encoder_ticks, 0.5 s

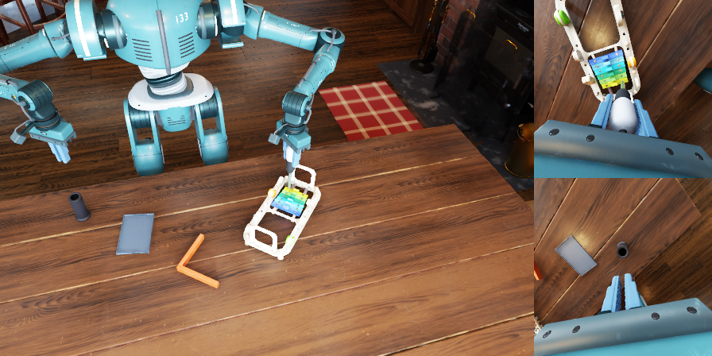R joints 34 78 -32 129 84 -98 79, 330 -331 243, 0 0 -100, -56 -83 0, 8. L joints 67 65 -77 108 79 -86 -30, 424 317 176, 0 0 -100, -95 -31 0, 34. Torso joints 449. Base. Camera 1309 -23 1074, -66 20 -72, 26 96 2
2437,2932,1680,3518,3001,931,2951,8,2812,2787,1176,3272,2942,1069,1707,34,449,0,0,2048

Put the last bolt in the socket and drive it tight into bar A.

2438,2931,1680,3518,3000,930,2951,9,2810,2788,1176,3272,2941,1072,1706,0,449,0,0,2048
